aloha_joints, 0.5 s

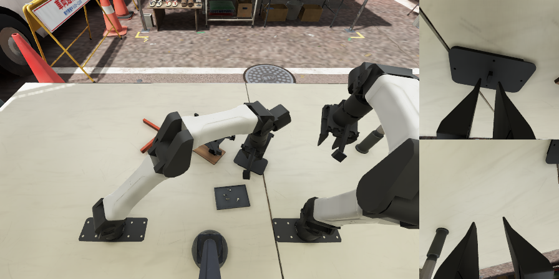R joints -18 -13 107 72 90 0, 274 -370 160, 24 -8 -97, 31 95 0, 40. L joints 63 53 47 63 100 32, 305 -157 32, 29 -17 -94, 49 87 -1, 24. Camera -85 0 639, 62 0 -78, 0 -100 0
[1.095, 0.928, 0.823, 1.095, 1.752, 0.551, 0.32, -0.314, -0.235, 1.863, 1.259, 1.574, 0.003, 0.54]

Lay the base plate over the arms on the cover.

[1.095, 0.946, 0.838, 1.074, 1.753, 0.555, 0.33, -0.314, -0.235, 1.863, 1.259, 1.574, 0.003, 0.54]
